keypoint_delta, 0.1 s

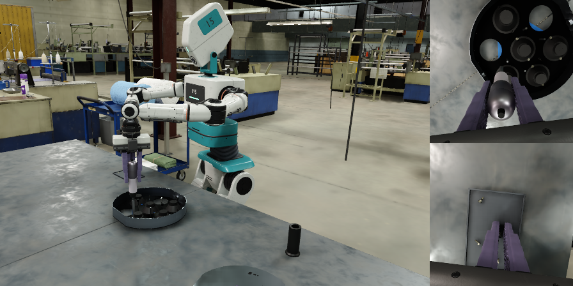R -421 633 1686, -6 100 6, 73 0 69, 9. L -293 481 1209, 0 100 -2, 95 1 32, 36. Base. Camera 1409, 1 27 96, 100 -3 0

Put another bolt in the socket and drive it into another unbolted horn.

R500501500503500503497500497 L501500499464501491531501514 B500500500
